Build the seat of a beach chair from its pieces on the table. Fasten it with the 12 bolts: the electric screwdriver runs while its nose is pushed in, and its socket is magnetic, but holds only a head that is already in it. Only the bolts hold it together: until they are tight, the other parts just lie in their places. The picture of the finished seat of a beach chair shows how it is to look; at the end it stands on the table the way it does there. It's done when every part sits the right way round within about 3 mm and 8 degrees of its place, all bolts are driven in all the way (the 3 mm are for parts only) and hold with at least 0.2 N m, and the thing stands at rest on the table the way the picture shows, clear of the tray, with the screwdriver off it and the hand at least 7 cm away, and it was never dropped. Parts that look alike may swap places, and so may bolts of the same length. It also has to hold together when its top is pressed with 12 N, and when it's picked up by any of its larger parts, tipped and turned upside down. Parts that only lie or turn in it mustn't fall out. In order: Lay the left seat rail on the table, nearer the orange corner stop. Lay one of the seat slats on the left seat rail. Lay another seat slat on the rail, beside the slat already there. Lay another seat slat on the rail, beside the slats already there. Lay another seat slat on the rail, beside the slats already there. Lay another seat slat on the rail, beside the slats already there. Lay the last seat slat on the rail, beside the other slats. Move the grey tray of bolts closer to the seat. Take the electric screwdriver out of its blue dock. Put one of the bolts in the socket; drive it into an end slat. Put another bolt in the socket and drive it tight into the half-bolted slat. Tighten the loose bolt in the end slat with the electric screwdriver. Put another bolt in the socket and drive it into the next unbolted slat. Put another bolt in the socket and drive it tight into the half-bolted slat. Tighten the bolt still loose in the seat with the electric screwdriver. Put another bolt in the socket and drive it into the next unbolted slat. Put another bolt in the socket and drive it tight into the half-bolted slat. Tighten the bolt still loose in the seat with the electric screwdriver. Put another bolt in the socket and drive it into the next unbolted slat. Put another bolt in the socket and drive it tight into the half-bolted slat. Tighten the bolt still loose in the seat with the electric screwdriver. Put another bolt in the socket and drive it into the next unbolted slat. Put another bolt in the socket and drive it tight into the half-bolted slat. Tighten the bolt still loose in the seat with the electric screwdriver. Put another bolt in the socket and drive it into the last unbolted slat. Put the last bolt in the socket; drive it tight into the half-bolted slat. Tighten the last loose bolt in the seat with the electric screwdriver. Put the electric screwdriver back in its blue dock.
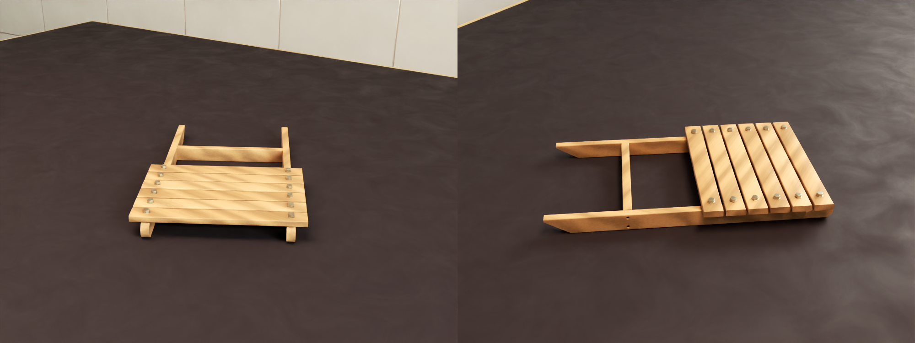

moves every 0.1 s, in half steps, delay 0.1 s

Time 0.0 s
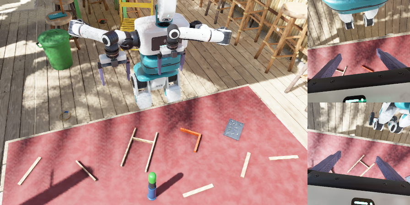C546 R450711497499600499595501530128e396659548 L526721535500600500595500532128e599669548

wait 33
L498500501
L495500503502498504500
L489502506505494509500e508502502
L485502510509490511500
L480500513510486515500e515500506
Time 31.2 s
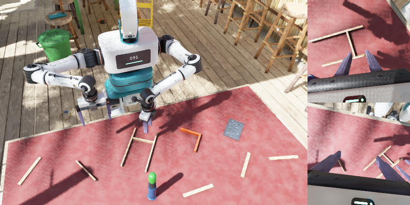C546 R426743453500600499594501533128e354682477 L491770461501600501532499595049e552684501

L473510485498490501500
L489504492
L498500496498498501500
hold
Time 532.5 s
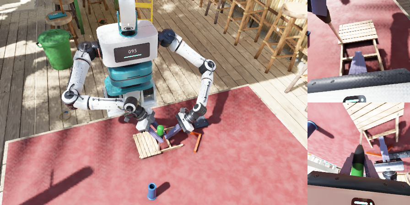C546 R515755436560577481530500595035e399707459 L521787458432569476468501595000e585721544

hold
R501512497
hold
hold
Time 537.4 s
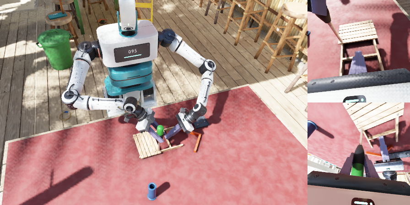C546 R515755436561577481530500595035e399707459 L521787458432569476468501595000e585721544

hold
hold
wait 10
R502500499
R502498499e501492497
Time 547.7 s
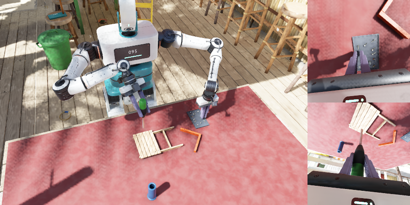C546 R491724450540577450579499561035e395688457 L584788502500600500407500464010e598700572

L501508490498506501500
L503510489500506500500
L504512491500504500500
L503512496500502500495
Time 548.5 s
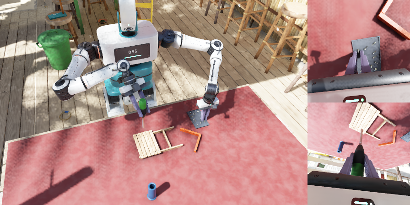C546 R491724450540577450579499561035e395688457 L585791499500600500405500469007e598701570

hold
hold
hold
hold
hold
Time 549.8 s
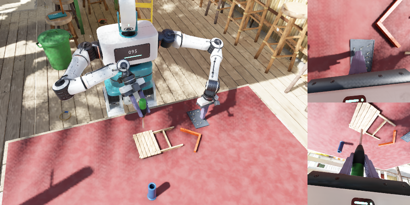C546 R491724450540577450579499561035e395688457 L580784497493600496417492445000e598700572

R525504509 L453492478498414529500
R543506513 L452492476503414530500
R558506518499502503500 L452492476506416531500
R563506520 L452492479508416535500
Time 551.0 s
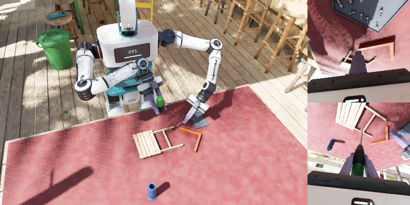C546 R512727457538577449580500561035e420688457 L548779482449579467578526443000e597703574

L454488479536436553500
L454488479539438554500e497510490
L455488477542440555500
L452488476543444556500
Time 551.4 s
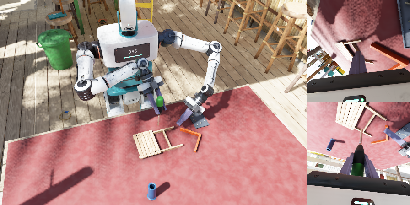C546 R513727457538577449580500561035e420688457 L538776476437566459574567497000e597705572

L452488479546448559500
L454488479549452560500
L454488479549456560500
L454488479550458562500e491524484
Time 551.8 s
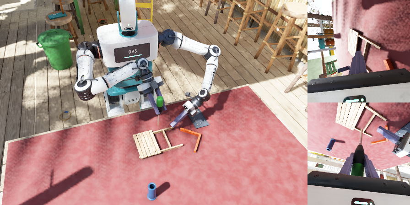C546 R512727457538577449580500561035e420688457 L528774471427551453529584546000e595710569

L454488479553462562500
L455486477555466563500e478552494
L454486479555470563500e466572505
L457488480555474563500e461574508
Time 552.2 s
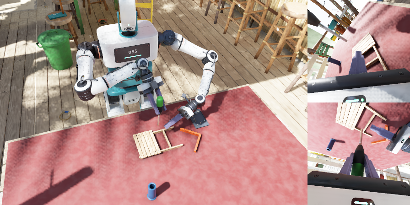C546 R512727457538577449580500561035e420688457 L518771466421533449475558577000e592718566

L457488480556478565500e456570504
L464490484549484555500e458560503
L475492488535490538500e466546505
L487494493519494522500
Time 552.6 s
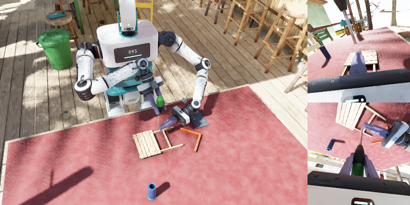C546 R512727457538577449580500561035e420688457 L510769462417516447447508585000e583733567

L495498496508496510500
L499500498
hold
hold
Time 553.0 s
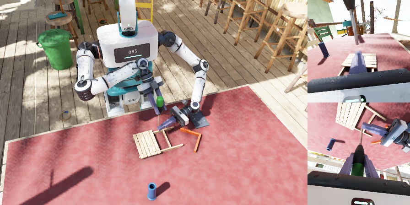C546 R512727457538577449580500561035e420688457 L509769461417514446445500584000e580737567

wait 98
L501500502499502498500
R497492499 L509502504494502489500
R490484499 L517504506487504477500
R477480495 L532508512475510459500
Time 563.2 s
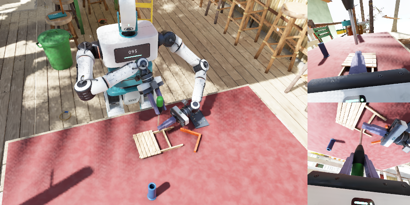C546 R512727457538577449580500561035e420688457 L510769461417516446446503584000e581736567

R462482489 L545512516466516443514
R447490483 L555514520462522434507
R438498482 L559516524460528431500
R438500482 L562518525461536430500
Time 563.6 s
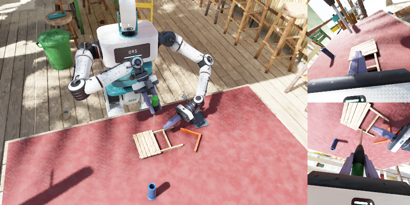C546 R504723454539577449579500561035e411687456 L519771465422536449465541584010e588727569

R446500484500500500500 L564516524464540431494
R459500488 L564514524467546432500
R473500492 L564514524471550434500
R486498496 L565514523472554438500
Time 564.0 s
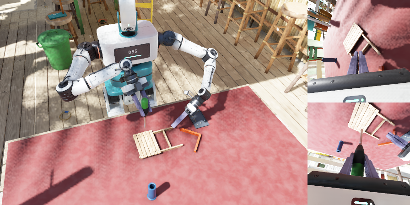C546 R493724451539577449579500561035e398689456 L532774471435563457520568570006e593716571

R497498499 L566514525476558440503
L566512525482562442500
L566512525484566442500
L566512525489568447500
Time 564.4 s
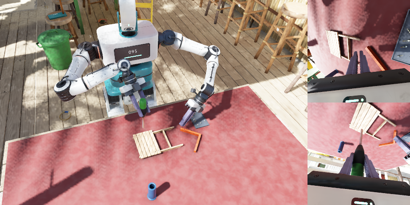C546 R491724450539577449579500561035e396689456 L547777477453583469575556536008e595711569

L566510525494570448503
L566508525499574453500
L567508527503576455500
L563510527507572459500
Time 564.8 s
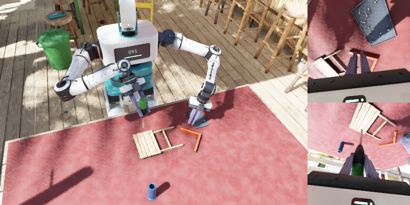C546 R491724450539577449579500561035e396689456 L561779482476596484596522485011e595709565

L556512524511566466500e498492476
L542522518510550476500
L526532511507530484505
L512530505505514493500
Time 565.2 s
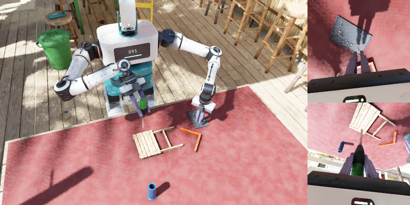C546 R491724450539577449579500561035e396689456 L573783488496600497581501441011e595708561

L504522503501504497500
L500512500
L498504501500500500505
L498500501500500500497
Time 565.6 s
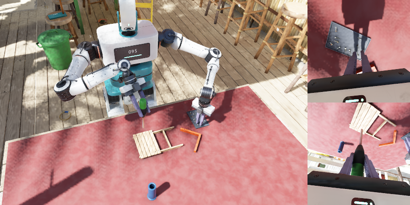C546 R491724450539577449579500561035e396689456 L575788488500600499577500436016e594710560

hold
hold
hold
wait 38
L505502504500498500500
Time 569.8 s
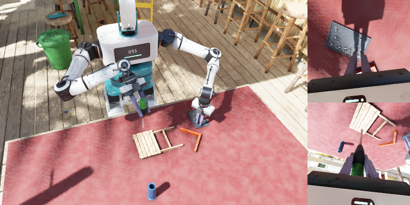C546 R491724450539577449579500561035e396689456 L575788489500600499577500436013e594710560

L510504510500494500500
L516506521500490500500
L521508525500488500500
L518512520498490501500
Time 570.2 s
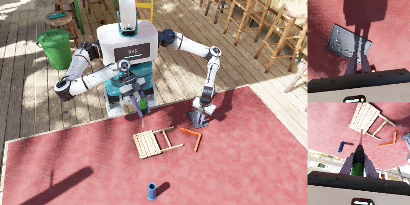C546 R491724450539577449579500561035e396689456 L577789492500600499580500441013e595709563

L511516512
L503514505500498500500
L501512502
hold
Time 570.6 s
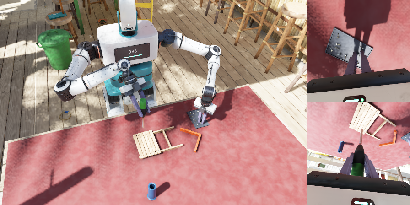C546 R491724450539577449579500561035e396689456 L579792494500600499583500444013e595709566

L500504500
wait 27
L498504501500500500493
hold
hold
hold
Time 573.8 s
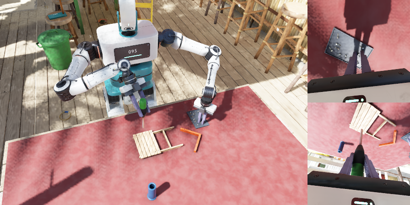C546 R491724450539577449579500561035e396689456 L579792494500600499583500444012e595709566

hold
L500502500
L500498500501500502497
L500492500500494500500
L500486500500486500506
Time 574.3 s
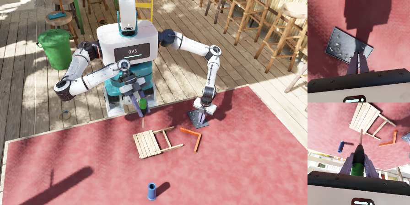C546 R491724450539577449579500561035e396689456 L579792494499600499583500444006e595709566

L500488500500472500500
L500494500500454500500
L498498501500442500500
L498498501500436500500
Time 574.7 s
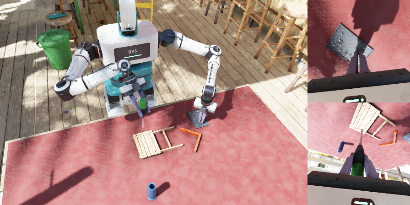C546 R491724450539577449579500561035e396689456 L579790494500600499593500463006e595709566

L498500501500436500500
L498502501500440500500
L498504501500452500500
L500508500500466500500
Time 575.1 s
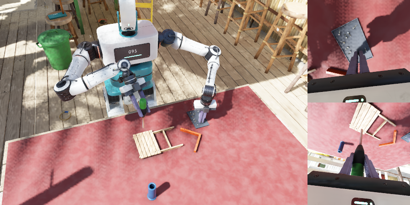C546 R491724450539577449579500561035e396689456 L578790494500600499599500510006e595710566

L500510500500480500500
L500510500
L500508500
L500504500500500500514
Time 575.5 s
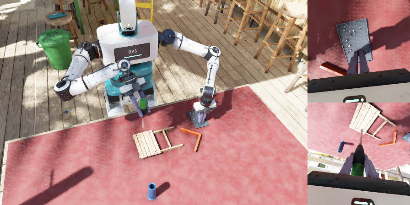C546 R491724450539577449579500561035e396689456 L578792494500600499596500527006e595711566

L501500502500500500505
hold
hold
hold
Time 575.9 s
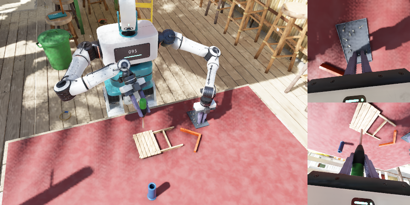C546 R491724450539577449579500561035e396689456 L578792494500600499596500527020e595711566

L499498498
L500492496
L503486485
L508482473e500496479
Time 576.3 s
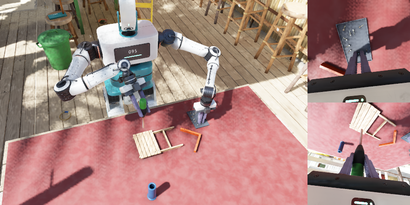C546 R491724450539577449579500561035e396689456 L579791493500600499596500527011e595711566

L509482470
L506486474
L504492482
L502498492
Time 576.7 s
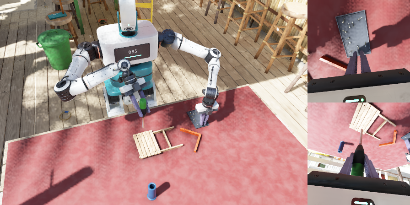C546 R491724450539577449579500561035e396689456 L580788487500600499596500527011e594711561

hold
hold
hold
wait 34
L500502504500494500500
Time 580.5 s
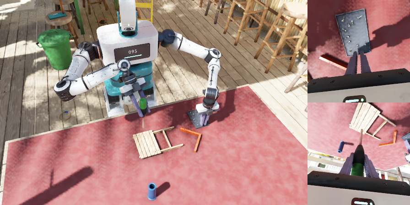C546 R491724450539577449579500561035e396689456 L580788487500600499596500527011e594711560

L500504512500486500500
L499506514500480500500
L498510517500478500500
L500512512500482500500
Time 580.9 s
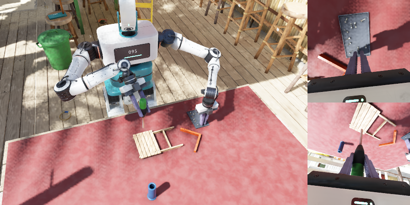C546 R491724450539577449579500561035e396689456 L580789489500600499592500538011e594711562

L501512506
L501512502
L500512500
L500508500
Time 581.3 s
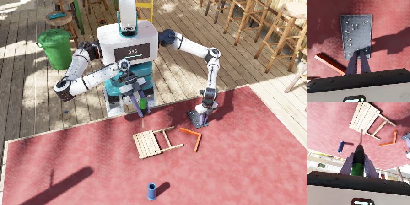C546 R491724450539577449579500561035e396689456 L580792490500600499590500543011e594712563

L500504500500500500489
hold
hold
hold
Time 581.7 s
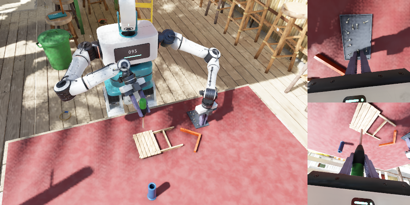C546 R491724450539577449579500561035e396689456 L580792490500600499590500543003e594712563

hold
L498496501
L498484501
L491470496496494505500
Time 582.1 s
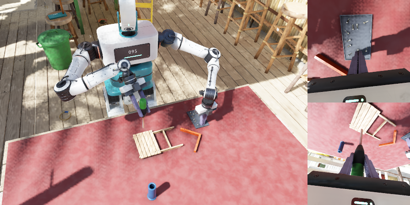C546 R491724450539577449579500561035e396689456 L580792490500600500590500543001e594712563

L475462491493484513500
L446466482489466526500
R501498502 L420474471484450541500
R512500505 L405480464484442550500
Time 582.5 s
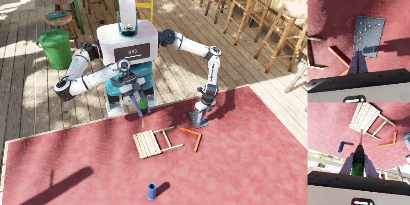C546 R491724450539577449579500561035e396689456 L572784487487599491579516559002e595710565

R528502510e528494496 L400482459488438557500
R544504514 L399480457494438563500
R556506519 L400478459498442567500
R562510521 L399478462505448571500
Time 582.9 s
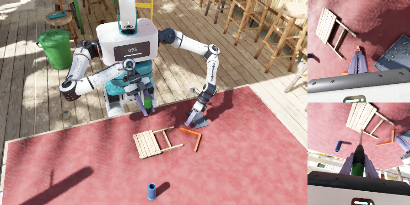C546 R498725452538577449579500561035e403688456 L550780478455584471531546584002e594711570

R563506520 L399474462508452573500e490544508
R553506517e552498503 L399472462513456573500
R536502512 L400470464516460575500e472562499
R520498507e516494500 L405470464519468576500
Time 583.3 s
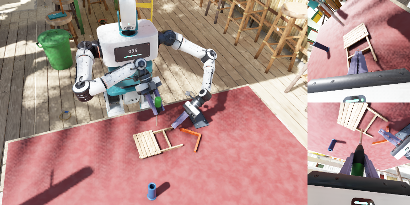C546 R511726456538577449580500561035e417689457 L529774469429554454474540588002e591719571

L406476467520474578500
L426476473518482566500
L446484482514490547500e452546492
L469492490508496527500
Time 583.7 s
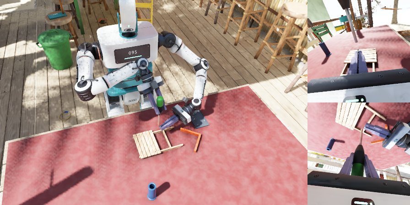C546 R513727457539577449579500561035e420689457 L512769462418520446446506584002e581737570

L487498498
hold
hold
L500500500
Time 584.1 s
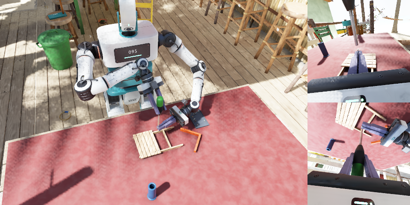C546 R513727457539577450579500561035e420688457 L509768461417515446445500584002e577740569

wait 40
R500500500
R498504501
R498508501
R498512501
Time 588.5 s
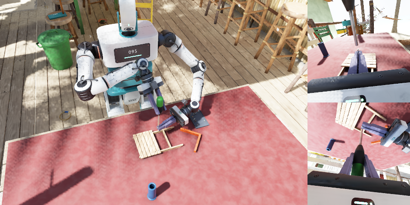C546 R512728457539577449579500561035e419688457 L509768461417515446445500584002e577740569

R498512501
R498510501 L500498500
R498508501
R498506501
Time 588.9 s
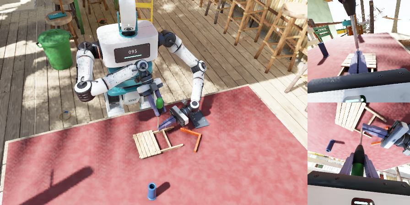C546 R512730457539577449579500561035e419690457 L509768461417515446445500584002e577740569

R500502500
R500500500500496500500
R501498502500490500500 L500500500500504500500
R502498504500480500500 L500500500500512500500
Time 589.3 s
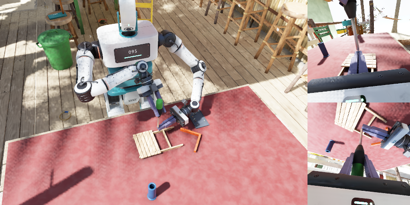C546 R512731457539577450579500562035e418691457 L509768461417515446445500584002e578740569

R505498504500472500500 L500500500500518500500
R503498505502470499500 L498500501500522500500
R503498505502468499500 L498500501500524500500
R503498505500468500500 L498500501500524500500
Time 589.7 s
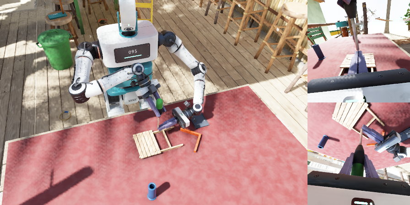C546 R513732458548577458566500575035e411692456 L509768461411514457457500590001e577740562

R503498505500468500500 L500500500501524497500
R503498505500468500500 L500500500501524497500
R503498505502468499500 L499500498500524500500
R501498506502468499500 L497500499500524500500
